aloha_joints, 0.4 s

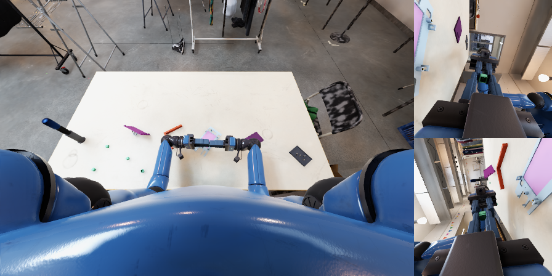R joints 6 -6 90 86 -92 -10, 404 -26 132, 6 100 -6, 6 -7 -100, 16. L joints 1 1 77 92 -96 -16, 408 0 130, -7 -100 6, -7 6 100, 28. Torso joints 676. Base. Head 0 63. Camera 93 0 822, 45 0 -89, 0 -100 0
[0.024, 0.014, 1.351, 1.614, -1.682, -0.274, 0.30, 0.106, -0.106, 1.578, 1.502, -1.603, -0.172, 0.17, 0.676, 0.000, 0.000, 0.000, 0.000, 1.104]

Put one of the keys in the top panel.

[0.021, 0.017, 1.346, 1.614, -1.681, -0.276, 0.00, 0.106, -0.106, 1.578, 1.502, -1.604, -0.172, 0.00, 0.676, 0.000, 0.000, 0.000, 0.002, 1.104]
